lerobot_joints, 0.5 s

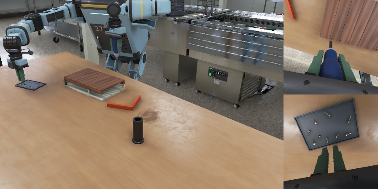R joints 109 26 -90 54 88 -81 32, 655 -245 56, -1 3 -100, 6 100 3, 12. L joints 139 55 -102 122 -77 88 53, 423 243 222, 0 0 -100, -22 -98 0, 34. Torso joints 391. Base. Camera 1590 935 619, -81 -38 -44, -42 91 0
{"right_j1.pos": 108.8, "right_j2.pos": 25.6, "right_j3.pos": -90.3, "right_j4.pos": 53.8, "right_j5.pos": 87.5, "right_j6.pos": -81.2, "right_j7.pos": 31.6, "right_grip.pos": 11, "left_j1.pos": 139.2, "left_j2.pos": 55.4, "left_j3.pos": -102.0, "left_j4.pos": 122.1, "left_j5.pos": -77.1, "left_j6.pos": 88.3, "left_j7.pos": 52.6, "left_grip.pos": 31, "t1.pos": 390.6, "forward.pos": 0.0, "left.pos": 0.0, "turn_left.pos": 0.0}

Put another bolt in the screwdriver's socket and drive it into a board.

{"right_j1.pos": 107.9, "right_j2.pos": 24.7, "right_j3.pos": -91.1, "right_j4.pos": 52.3, "right_j5.pos": 85.6, "right_j6.pos": -79.9, "right_j7.pos": 30.6, "right_grip.pos": 11, "left_j1.pos": 138.3, "left_j2.pos": 55.3, "left_j3.pos": -102.2, "left_j4.pos": 122.3, "left_j5.pos": -78.1, "left_j6.pos": 87.6, "left_j7.pos": 52.9, "left_grip.pos": 18, "t1.pos": 390.6, "forward.pos": 0.1, "left.pos": 0.2, "turn_left.pos": 0.0}
